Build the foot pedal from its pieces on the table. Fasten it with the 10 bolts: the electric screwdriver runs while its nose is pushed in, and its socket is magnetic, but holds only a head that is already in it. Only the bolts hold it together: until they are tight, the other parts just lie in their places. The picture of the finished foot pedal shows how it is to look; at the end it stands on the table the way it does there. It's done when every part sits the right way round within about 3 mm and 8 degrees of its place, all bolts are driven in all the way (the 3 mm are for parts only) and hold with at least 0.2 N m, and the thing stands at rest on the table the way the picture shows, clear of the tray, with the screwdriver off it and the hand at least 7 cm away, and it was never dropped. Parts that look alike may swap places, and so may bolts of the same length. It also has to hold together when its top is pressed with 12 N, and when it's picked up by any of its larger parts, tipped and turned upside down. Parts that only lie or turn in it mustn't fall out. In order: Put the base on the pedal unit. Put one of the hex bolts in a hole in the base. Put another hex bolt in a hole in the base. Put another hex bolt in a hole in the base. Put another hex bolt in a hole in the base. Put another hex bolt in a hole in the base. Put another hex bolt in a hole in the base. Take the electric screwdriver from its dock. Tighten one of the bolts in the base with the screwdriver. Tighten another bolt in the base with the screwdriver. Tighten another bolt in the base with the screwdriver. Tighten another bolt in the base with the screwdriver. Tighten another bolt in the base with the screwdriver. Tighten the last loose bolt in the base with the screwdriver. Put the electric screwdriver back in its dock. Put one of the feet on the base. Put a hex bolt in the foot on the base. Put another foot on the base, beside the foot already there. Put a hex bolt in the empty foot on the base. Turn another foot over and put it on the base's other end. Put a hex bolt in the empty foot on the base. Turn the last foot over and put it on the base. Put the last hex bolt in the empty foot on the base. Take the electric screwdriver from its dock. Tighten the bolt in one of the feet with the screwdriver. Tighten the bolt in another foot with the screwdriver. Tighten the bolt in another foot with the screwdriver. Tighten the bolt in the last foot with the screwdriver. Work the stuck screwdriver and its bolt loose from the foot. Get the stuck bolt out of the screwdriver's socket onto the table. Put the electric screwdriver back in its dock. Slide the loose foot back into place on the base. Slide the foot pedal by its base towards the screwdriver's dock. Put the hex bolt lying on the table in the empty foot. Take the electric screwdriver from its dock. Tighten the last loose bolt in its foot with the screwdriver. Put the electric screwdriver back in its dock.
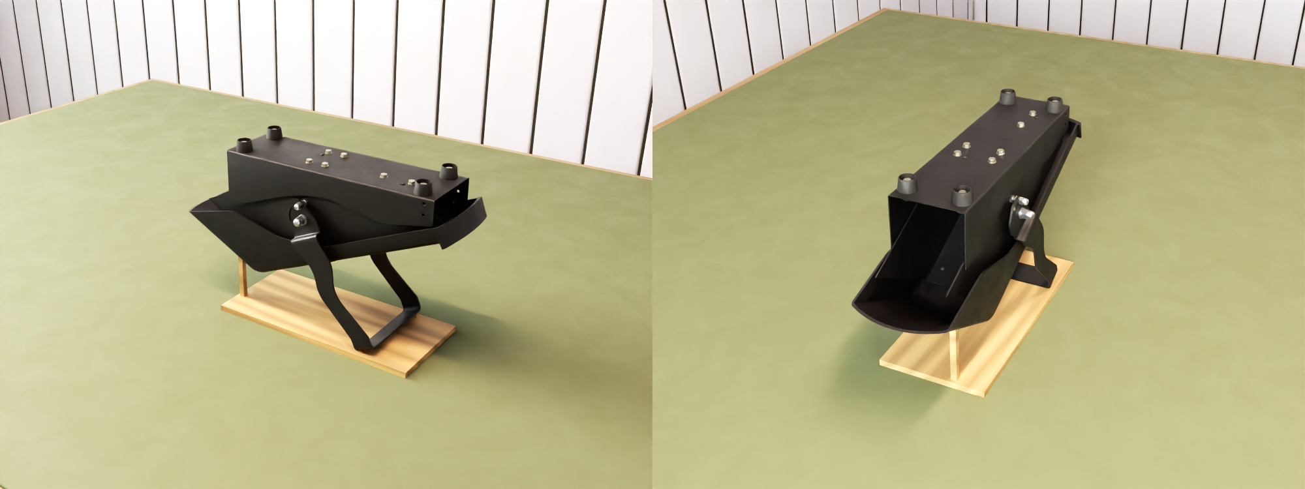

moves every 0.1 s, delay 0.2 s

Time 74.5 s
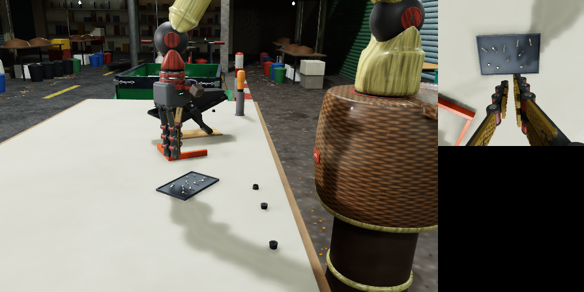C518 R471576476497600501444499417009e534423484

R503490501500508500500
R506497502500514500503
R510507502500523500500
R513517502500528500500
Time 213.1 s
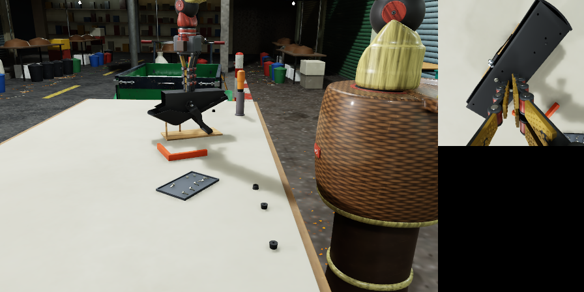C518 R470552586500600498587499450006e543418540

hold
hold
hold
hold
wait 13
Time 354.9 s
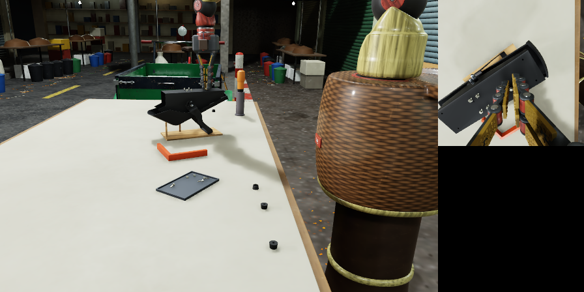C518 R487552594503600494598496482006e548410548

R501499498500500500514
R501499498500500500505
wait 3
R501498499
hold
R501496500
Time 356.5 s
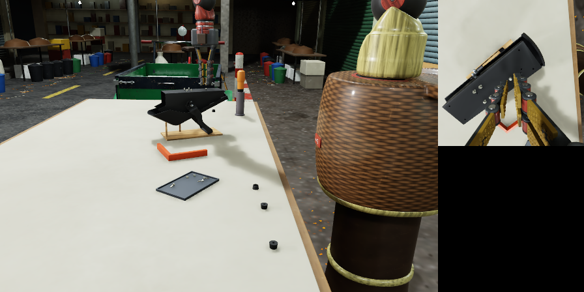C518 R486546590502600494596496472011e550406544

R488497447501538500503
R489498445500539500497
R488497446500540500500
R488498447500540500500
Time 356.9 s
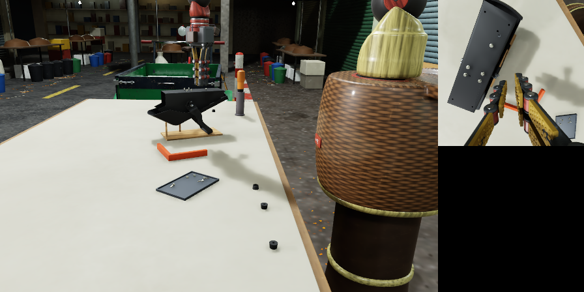C518 R481544572499600495572497431015e549402535

R489499448500540500500
R491499448500540500500
R492498447499540500500
R494498446499540500500
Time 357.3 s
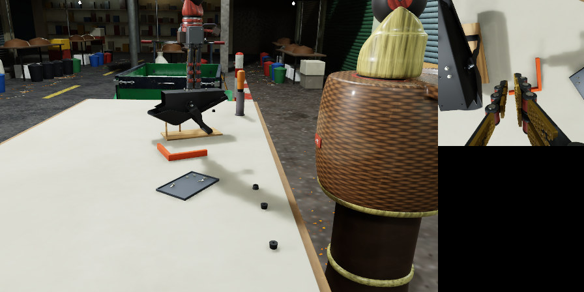C518 R477544551497600497525498403012e547399523

R495498446500540500500
R496501447500540500500
R497506449499540500500
R498514452499541500500
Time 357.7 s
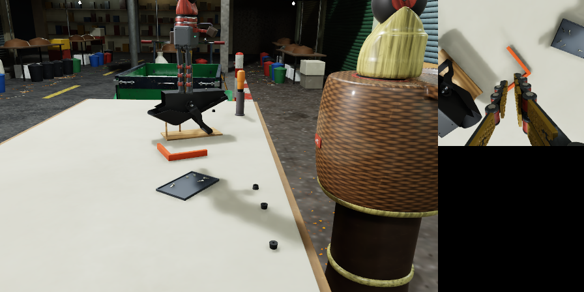C518 R475544529496600500471499404012e546397512

R499522454499541500500
R499529456499540500500
R500533458499540500500
R501535458499540500500
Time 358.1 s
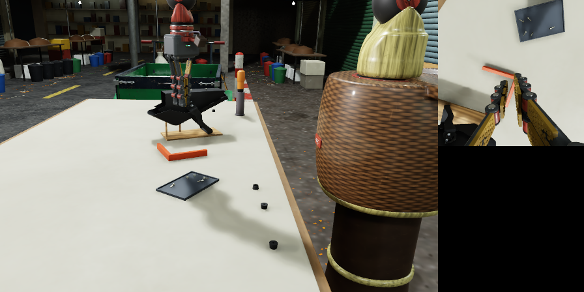C518 R475551509497600502425499434012e542399503

R502536458499540501500
R502536457499540501500
R502536458499540501500
R502534460499537500500
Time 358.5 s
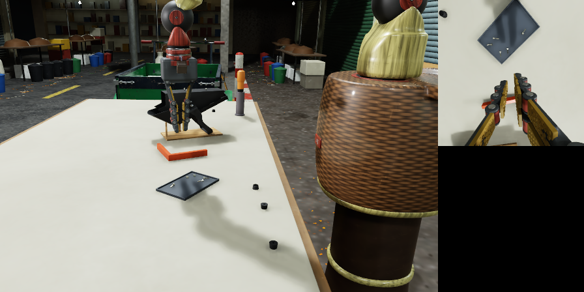C518 R475566491499600504401499483012e534408494

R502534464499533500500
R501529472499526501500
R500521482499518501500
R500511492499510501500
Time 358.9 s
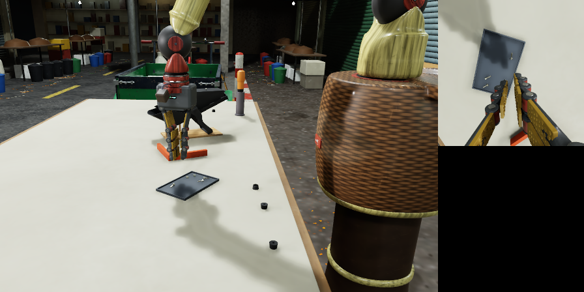C518 R475580474501600504405500532012e527418483

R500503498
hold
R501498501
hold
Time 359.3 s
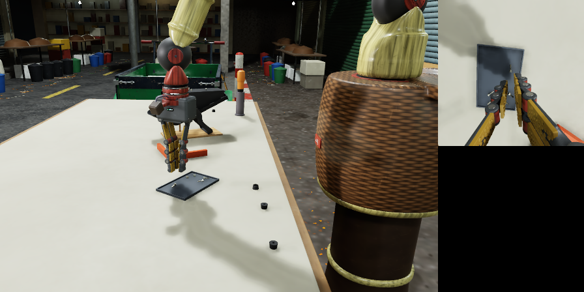C518 R474585470501600503410499543012e524423480

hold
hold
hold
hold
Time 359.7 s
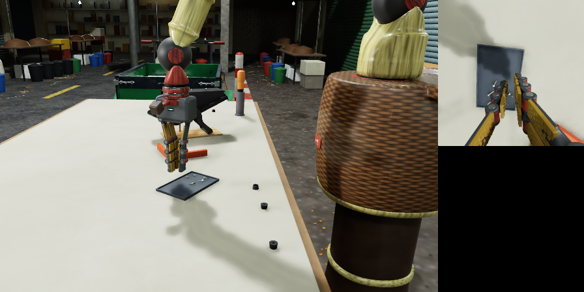C518 R474585470501600503410499543012e524423480

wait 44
R501497501
R501493501500499500500
R500488501500496500500
R500485502500490500500
R500486503500482500500
R500490504500472500500
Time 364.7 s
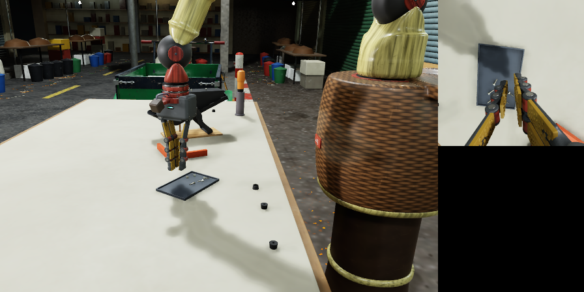C518 R474583470501600503409499541012e525422480

R499495505500464500500
R498498504500460500500
R497499503500458500500
R497500501499457500500
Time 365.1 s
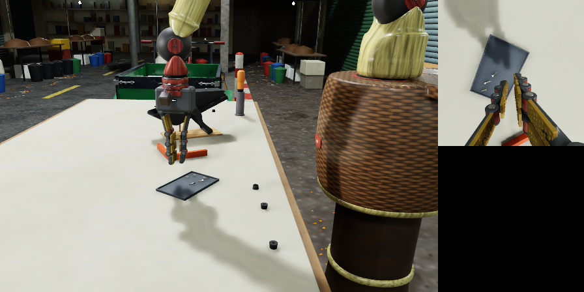C518 R474579472499600503400499508012e527419481

R498501499499456500500
R500501498500457500500
R501501497500457500500
R502501496500457500500
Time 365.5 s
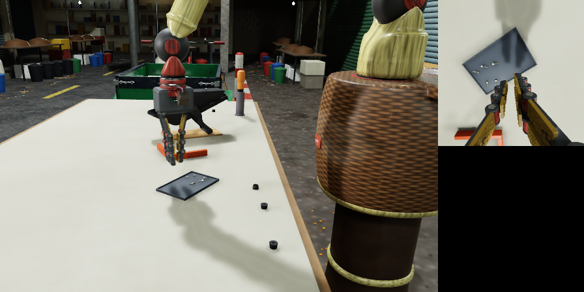C518 R473580473498600502413499451012e526420482

R503501495500457500500
R505501494500457501500
R506502493499457500500
R508503493499457500500
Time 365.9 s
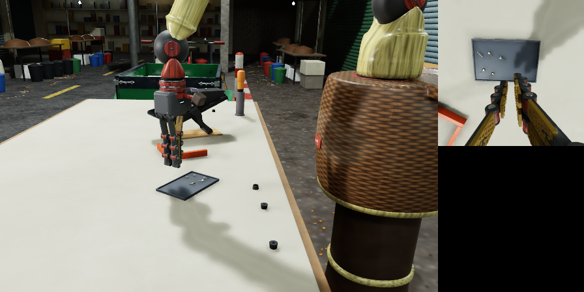C518 R472581472498600501456500410012e526421480

R508503493500458500500
R510504494500462500500
R509504495500468500500
R508505497500477500500
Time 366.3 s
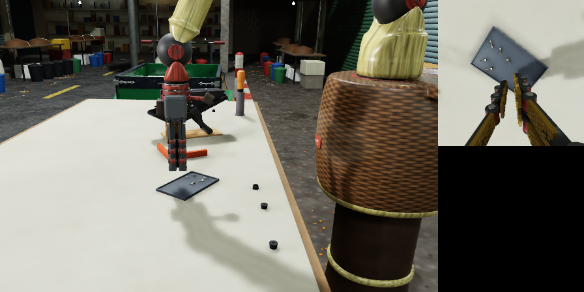C518 R474583470498600499513499401012e526422478

R505505499500486500500
R503503500500494500500
hold
hold
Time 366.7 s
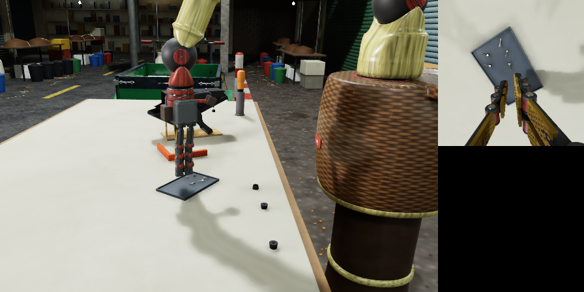C518 R476585468499600498546499411012e526423477

hold
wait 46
R503500501
R508505505
R514511508
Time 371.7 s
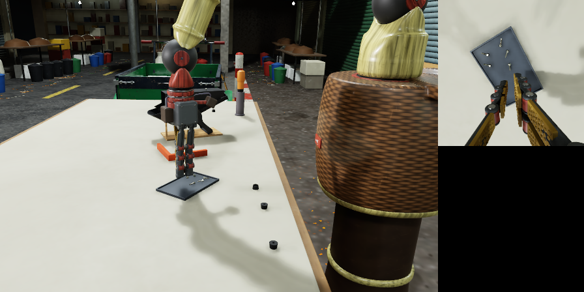C518 R476586468499600498547499412012e526423477

R514512508
R511509506
R506506504
R504506503
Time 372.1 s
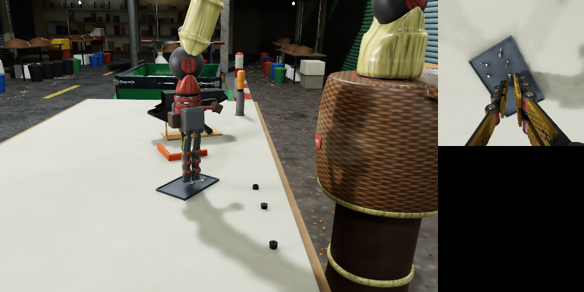C518 R480590470499600498547499412012e525425477

R501505501
R501504501
R500502501
R501501501
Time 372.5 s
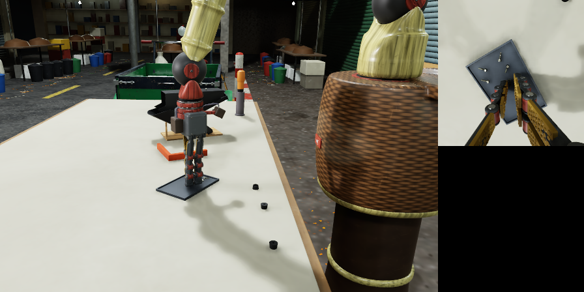C518 R481593471499600498547499412012e524427477

R501500501
hold
hold
hold
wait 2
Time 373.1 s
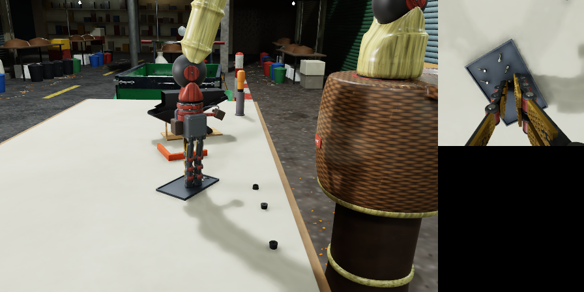C518 R481594471499600498547499412012e524428477

hold
hold
hold
hold
hold
R501498501500500500494
R501498501500500500494
R501499501500500500488
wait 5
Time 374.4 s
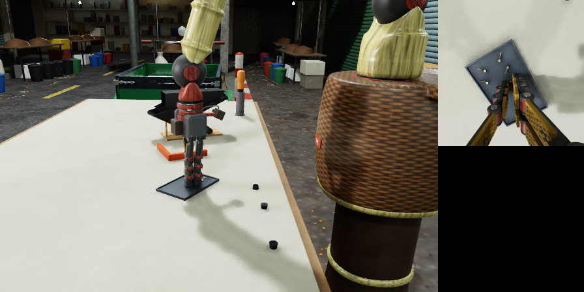C518 R481594471499600498547499412007e524428477

hold
hold
R501498500
R500497500
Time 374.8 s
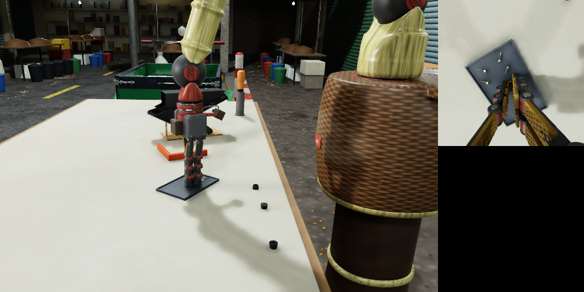C518 R481594471499600498547499412006e524428477

R500494500
R500491501
R501488501
R501487501
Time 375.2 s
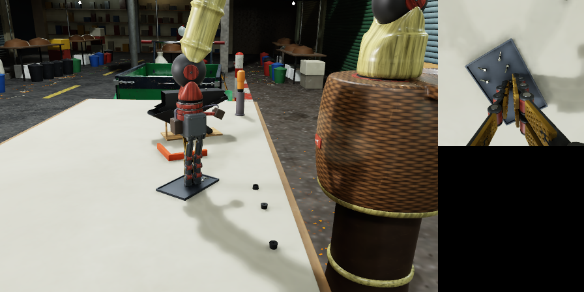C518 R481593471499600498547499412006e524428477

R501488501
R501492501
hold
hold
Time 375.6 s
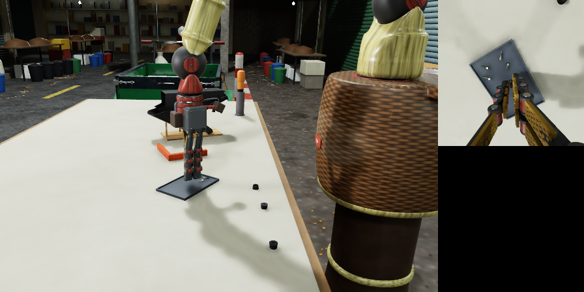C518 R481589471499600498547499412006e526424478

hold
hold
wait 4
R501495501
R501487501
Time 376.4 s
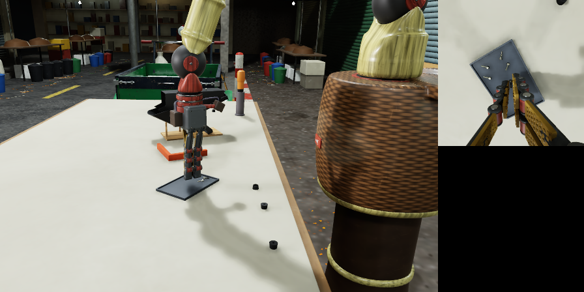C518 R481589471499600498547499412006e526424478

R501480501
R501477501
R502480501
R501487501
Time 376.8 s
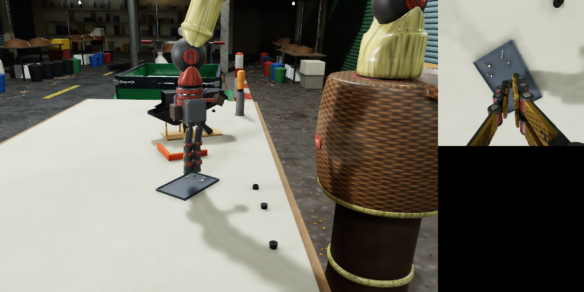C518 R481584471499600498547499412006e528421478

hold
hold
hold
hold
